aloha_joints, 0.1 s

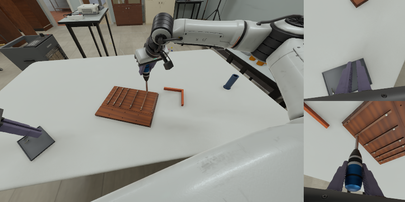R joints 99 40 -93 101 -109 72 -124, 596 -152 180, 53 8 -84, -16 99 0, 37. L joints 57 62 -50 80 93 -95 132, 478 384 65, -3 -33 -94, -88 -45 18, 12. Torso joints 286. Base. Head -20 50. Camera 143 -26 491, 60 -22 -77, -34 -94 0
[0.992, 1.090, -0.865, 1.403, 1.618, -1.654, 2.303, 0.09, 1.731, 0.703, -1.629, 1.771, -1.904, 1.254, -2.170, 0.29, 0.286, 0.000, 0.000, 0.000, -0.348, 0.874]

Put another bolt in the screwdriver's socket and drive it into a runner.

[1.027, 1.107, -0.905, 1.400, 1.497, -1.670, 2.355, 0.09, 1.729, 0.703, -1.630, 1.772, -1.905, 1.253, -2.171, 0.21, 0.288, 0.000, 0.000, 0.000, -0.348, 0.874]
